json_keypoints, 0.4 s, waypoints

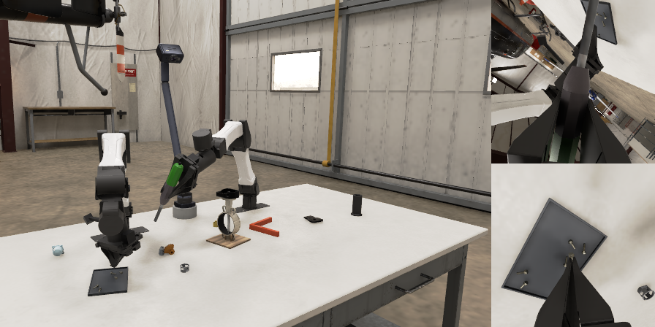R 389 -446 42, -6 18 -98, -37 91 19, 1. L 344 -255 207, 26 -91 -32, 79 39 -47, 30. Camera 1438 -815 511, -77 61 -17, 62 79 2
{"right": {"points": [395.6, -467.8, 159.9, 392.8, -456.1, 40.0, 384.8, -436.6, 44.0]}, "left": {"points": [313.0, -146.3, 246.1, 364.0, -245.5, 195.3, 324.4, -265.3, 219.2]}}

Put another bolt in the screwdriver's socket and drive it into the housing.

{"right": {"points": [348.9, -452.9, 157.0, 339.6, -420.9, 41.3, 341.0, -402.1, 48.1]}, "left": {"points": [312.9, -146.3, 246.2, 360.0, -247.4, 197.6, 328.4, -263.3, 216.7]}}
